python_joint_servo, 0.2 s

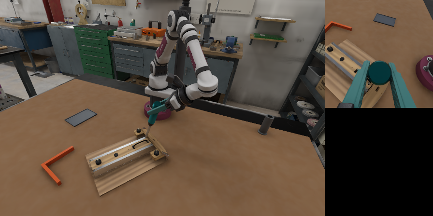R joints -45 31 98 -69 113 -73, 288 102 227, -3 -78 -62, -100 0 6, 34. Camera 785 337 599, -78 -30 -55, -39 92 4
arm.servo_j([-0.782, 0.538, 1.719, -1.213, 1.976, -1.275])
arm.gripper.move(0.034)

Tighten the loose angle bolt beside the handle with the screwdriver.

arm.servo_j([-0.781, 0.545, 1.707, -1.209, 1.980, -1.288])
arm.gripper.move(0.025)
